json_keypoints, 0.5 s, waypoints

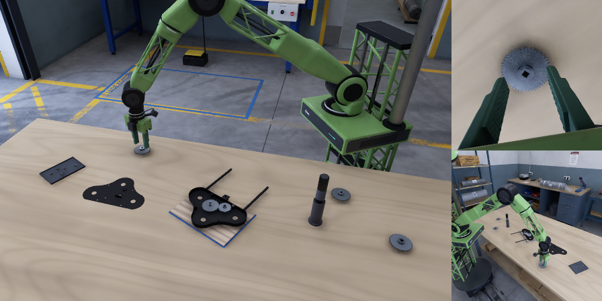R 920 -159 35, 1 0 -100, -60 80 0, 50. Base. Camera 979 1160 923, -26 -77 -59, -95 32 0
{"arm": {"points": [919.0, -159.1, 155.4, 940.9, -187.0, 35.5, 898.8, -130.9, 35.3]}, "base": [0.0, 0.0, 0.000]}

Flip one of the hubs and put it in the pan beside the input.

{"arm": {"points": [919.2, -159.9, 152.4, 940.8, -187.9, 32.5, 898.8, -131.9, 32.3]}, "base": [-0.1, 0.0, 0.000]}
